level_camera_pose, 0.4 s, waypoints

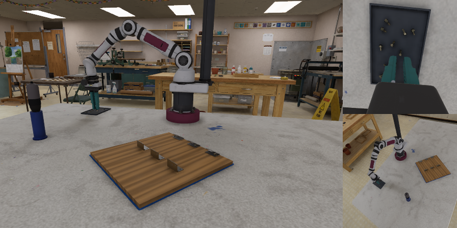R -416 265 1131, 2 100 6, 97 -1 -26, 11. Camera 295, 0 26 97, 100 -2 0
R396566533502600506597499474011

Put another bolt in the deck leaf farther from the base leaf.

R396570532502600506597500474012
